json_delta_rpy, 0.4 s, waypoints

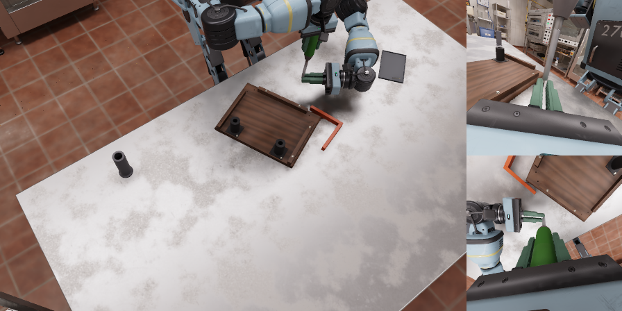R 462 -23 1004, -5 1 -100, -33 -94 0, 33. L 465 -14 843, -63 -78 -6, -78 63 0, 7. Base. Camera 1085 -767 1961, -39 28 -88, 57 82 1

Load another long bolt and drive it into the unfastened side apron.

{"right": {"position": {"x": -3.2, "y": -3.6, "z": 1.6}, "rotation": {"roll": -0.2, "pitch": -0.3, "yaw": 0.5}, "grip": 0.00}, "left": {"position": {"x": 11.7, "y": 14.6, "z": 1.5}, "rotation": {"roll": -0.1, "pitch": 0.1, "yaw": -0.1}, "grip": 0.13}, "base": {"forward": 0.3, "left": 0.1, "turn_left": 0.0}}
